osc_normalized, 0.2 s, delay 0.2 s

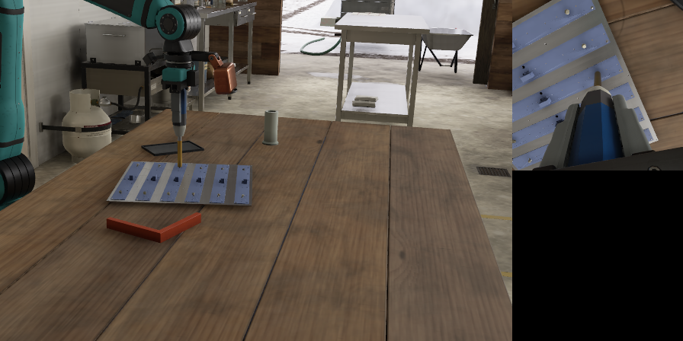R 590 -282 141, 1 0 -100, 25 97 0, 31. Base. Camera 712 -1942 502, 4 96 -29, 100 -3 3

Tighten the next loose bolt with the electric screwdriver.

[-0.001, 0.003, -0.006, 0.000, 0.000, 0.000, 1.00, 0.000, 0.000, 0.000]
